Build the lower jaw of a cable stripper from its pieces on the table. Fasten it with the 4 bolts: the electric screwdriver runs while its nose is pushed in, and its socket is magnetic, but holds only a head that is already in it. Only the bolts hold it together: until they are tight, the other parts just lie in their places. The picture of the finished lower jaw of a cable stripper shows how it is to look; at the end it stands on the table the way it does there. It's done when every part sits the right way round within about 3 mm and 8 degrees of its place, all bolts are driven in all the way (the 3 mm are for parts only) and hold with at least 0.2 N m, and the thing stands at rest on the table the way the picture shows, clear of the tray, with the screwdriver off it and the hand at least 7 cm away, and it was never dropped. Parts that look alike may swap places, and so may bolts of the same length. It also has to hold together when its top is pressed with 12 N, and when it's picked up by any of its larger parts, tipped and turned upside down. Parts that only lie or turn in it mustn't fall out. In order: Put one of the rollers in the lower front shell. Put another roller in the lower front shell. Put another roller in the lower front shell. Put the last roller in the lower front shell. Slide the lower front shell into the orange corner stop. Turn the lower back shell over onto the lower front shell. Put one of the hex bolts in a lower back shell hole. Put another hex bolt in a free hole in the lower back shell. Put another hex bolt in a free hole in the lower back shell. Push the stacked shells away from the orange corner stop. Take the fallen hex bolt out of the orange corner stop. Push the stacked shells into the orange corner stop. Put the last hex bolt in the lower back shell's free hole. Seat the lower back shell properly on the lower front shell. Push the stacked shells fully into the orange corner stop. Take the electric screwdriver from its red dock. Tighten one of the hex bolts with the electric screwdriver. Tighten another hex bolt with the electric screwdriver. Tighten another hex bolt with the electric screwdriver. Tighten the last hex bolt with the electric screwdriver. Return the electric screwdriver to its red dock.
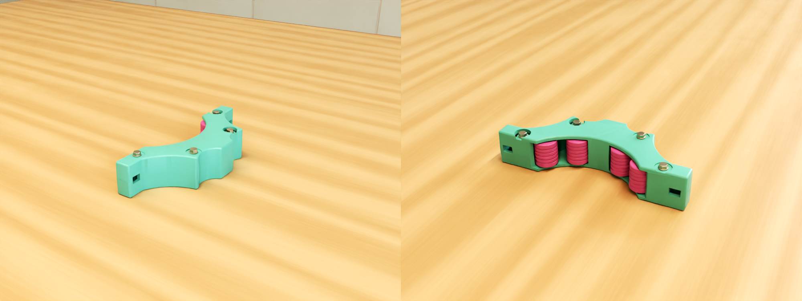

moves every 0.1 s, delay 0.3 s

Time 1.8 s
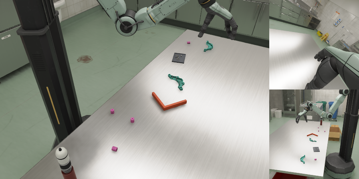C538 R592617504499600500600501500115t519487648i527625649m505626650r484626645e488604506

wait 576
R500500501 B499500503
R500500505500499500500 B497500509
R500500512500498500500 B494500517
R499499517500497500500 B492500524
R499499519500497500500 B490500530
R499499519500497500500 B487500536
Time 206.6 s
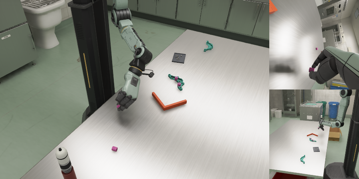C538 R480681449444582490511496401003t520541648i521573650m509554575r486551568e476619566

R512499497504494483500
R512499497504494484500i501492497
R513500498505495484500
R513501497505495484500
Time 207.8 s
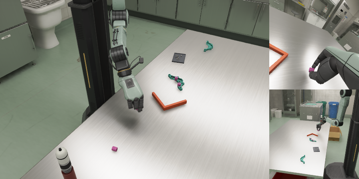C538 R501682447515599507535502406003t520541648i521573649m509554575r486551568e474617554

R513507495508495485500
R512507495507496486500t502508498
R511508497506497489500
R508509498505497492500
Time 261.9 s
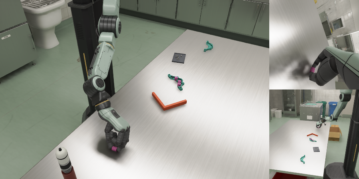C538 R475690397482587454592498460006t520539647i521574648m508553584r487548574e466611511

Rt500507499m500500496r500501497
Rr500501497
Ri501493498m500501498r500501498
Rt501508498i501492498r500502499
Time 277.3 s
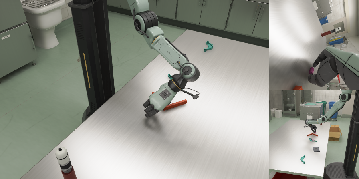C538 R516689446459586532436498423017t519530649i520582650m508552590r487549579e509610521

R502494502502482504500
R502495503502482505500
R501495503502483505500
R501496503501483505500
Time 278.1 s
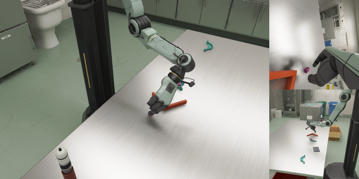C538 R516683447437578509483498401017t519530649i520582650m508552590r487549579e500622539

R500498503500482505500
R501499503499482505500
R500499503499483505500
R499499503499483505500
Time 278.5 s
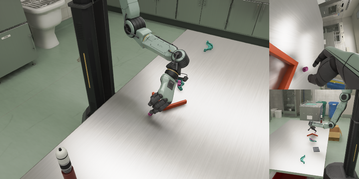C538 R516682447432573491511498401017t519530649i520582650m508552590r487549579e494627548

R499500503498482504500
R499501503498482504500
R499501504498483504500
R499502504497483504500
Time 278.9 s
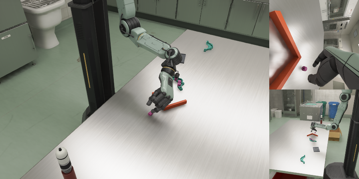C538 R516681448432567471537498407017t519530649i520582650m508552590r487549579e486630558

R499503503497482504500
R498504503497483503500
R498506502497486502500
R498508502498490502500
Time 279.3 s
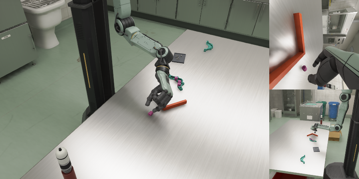C538 R516682448438562451561498421017t519530649i520582650m508552590r487549579e479631566

R500508501499494502500
R500507501499497501500
hold
hold
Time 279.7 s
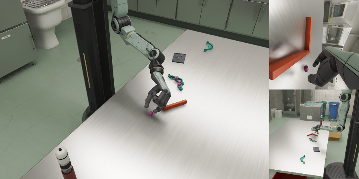C538 R516685449445558440573499432017t519530649i520582650m508552590r487549579e475632571

R500500500
hold
hold
hold
hold
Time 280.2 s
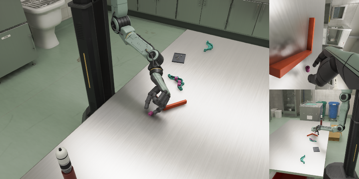C538 R516686449446558439574498432017t519530649i520582650m508552590r487549579e475632572

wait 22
R500503500
R501506500
R501509500
R500511500500499500500
R500511501
R500507500
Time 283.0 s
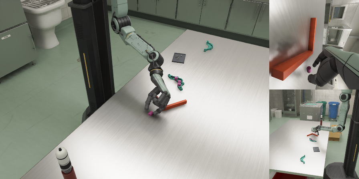C538 R516688449445558439574498432017t519530649i520582650m508552590r487549579e475632571

R500504500
hold
hold
Rt502503500i500499500
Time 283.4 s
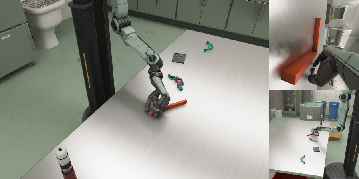C538 R516691449446558439574498433018t518530649i520582650m508552590r487549579e476632570

Rt501505500i500496500
Rt502505499i501497500m500501500
Rt502509498i501492498m500500497r500500498
Rt502512497i502489497m500499496r500500496
Rm500500496
Rt501505499m500500496r500500497
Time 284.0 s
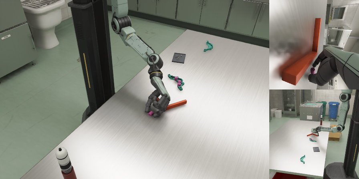C538 R516691449446558439574498433013t518534649i520581650m508552589r487549579e476632570

Rm500500496r500500497
R499501501501500500500m500500496r500500497
Rt501504499i501494499m500500496r500501497
Rm500500496r500501497
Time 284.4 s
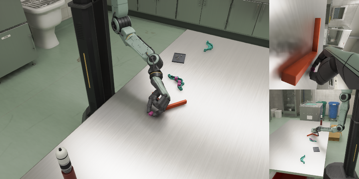C538 R516691449446558439574498433003t519541647i521575648m509552584r487549575e476632570

Rm500500497r500501497
Rm500501497r500501497
Rt500505499i501493498
Rm500502499r500501498
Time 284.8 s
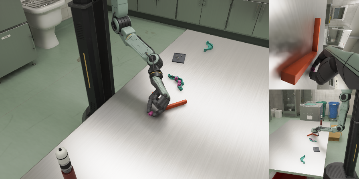C538 R516691449446558439574498433003t520541647i521575649m509552578r487550571e475632570

Rr500501499
hold
hold
hold
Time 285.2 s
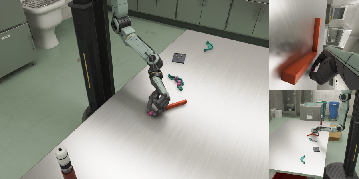C538 R516691449446558439574498433003t519542647i521574649m509554576r487551568e475632570

R499500500
R499497500
R500493501
R502488502501499499500
R503487505503498497500
R503486510504496494500
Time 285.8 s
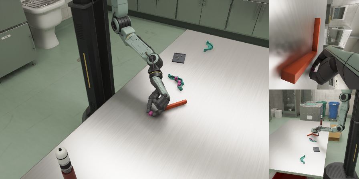C538 R516690449446558439574498433003t519541647i521574649m509554576r487551567e475632571

R504487514506494493500
R505490517508493492500
R506491518509492491500
R507493518509491491500
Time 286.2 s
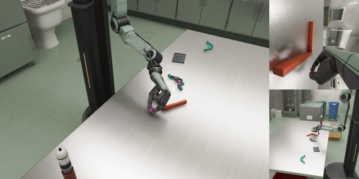C538 R517685452453565440577497436003t519541647i521574649m509554576r487551567e472632576

R507493518509491491500
R507494519510491490500
R508494520512490490500
R509495520512490491500
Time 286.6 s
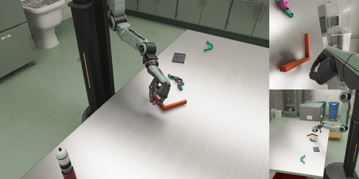C538 R521682461470577444584494446003t519541647i521574649m509554576r487551567e469631582

R509495519512490492500
R509496518513489492500
R509496517513489492500i501494499
R508497518513490493500
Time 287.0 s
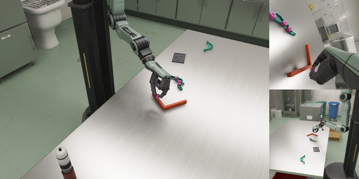C538 R525679470489589455590490458003t519541647i521574649m509554576r487551567e470631584

R508498519513490494500t501506499
R509498518514489494500i501493498
R509498518514489494500
R508499517514489495500t501507498i501492498
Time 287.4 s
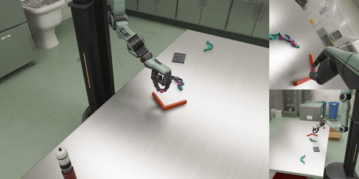C538 R530678479505596472595486471003t519541647i521574649m509554576r487551567e471631581

R507500517514489495500
R508500517514489496500
R509500517514488497500
R510501518515488497500t501508498
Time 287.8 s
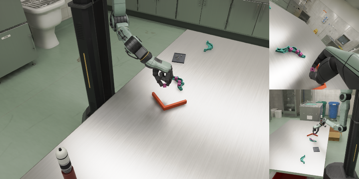C538 R534677488517598492597482485003t519541648i521573649m509554576r487551567e473632574

R510501518515489497500
R510501517514489498500
R510501517514488498500
R509501518514488499500
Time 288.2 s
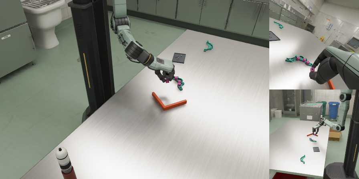C538 R539677497522596516598479498003t519541648i521573649m509554576r487551567e476631565

R509502518514488499500
R509503517514488499500
R510504517513488500500
R510504515512489500500
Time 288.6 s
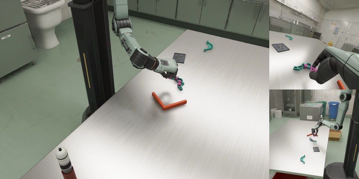C538 R543677506519590539596475511003t519541648i521573649m509554576r487551567e479630556

R509505514511490500500
R507506511508493501500
R505507507506495501500
R503507504
